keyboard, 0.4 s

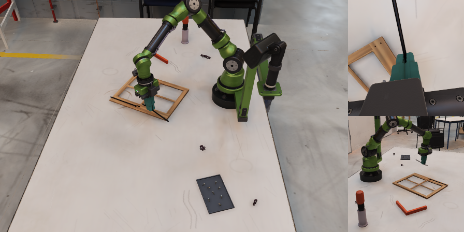R -106 941 1040, 10 99 -10, -71 0 -71, 4. Camera 1043, 0 69 72, 100 1 0

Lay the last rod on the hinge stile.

> a19 f34 w67 q13 x4
